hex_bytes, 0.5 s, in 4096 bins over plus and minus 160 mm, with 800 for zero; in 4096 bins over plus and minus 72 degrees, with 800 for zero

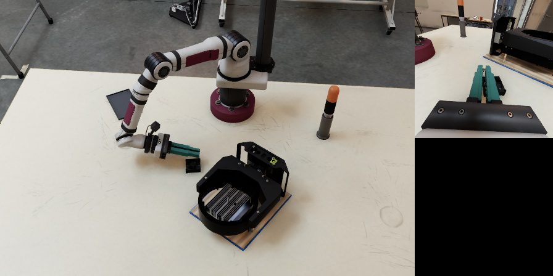R -44 1220 1064, 97 21 -8, -8 0 -100, 6. Camera 1267, 0 73 68, 100 0 0

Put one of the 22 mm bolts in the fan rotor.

7C280080E800800800FFA
